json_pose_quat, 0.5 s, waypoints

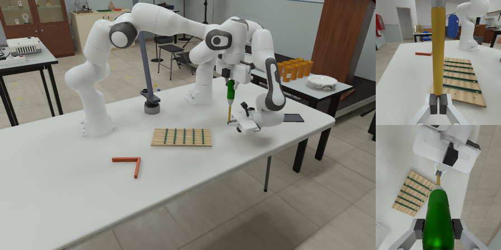R 536 158 318, 1 -4 -100, 100 0 1, 36. L 540 169 113, -35 -94 0, -94 35 0, 3. Camera 1429 -676 786, -73 48 -49, 55 83 0
{"right": {"position": [0.536, 0.158, 0.318], "rotation": [0.018, 0.707, 0.706, -0.012], "gripper": 0.036}, "left": {"position": [0.540, 0.169, 0.113], "rotation": [0.579, 0.406, -0.581, 0.403], "gripper": 0.003}}

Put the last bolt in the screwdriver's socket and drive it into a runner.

{"right": {"position": [0.536, 0.157, 0.323], "rotation": [0.017, 0.708, 0.706, -0.015], "gripper": 0.000}, "left": {"position": [0.540, 0.169, 0.115], "rotation": [0.578, 0.405, -0.581, 0.405], "gripper": 0.005}}
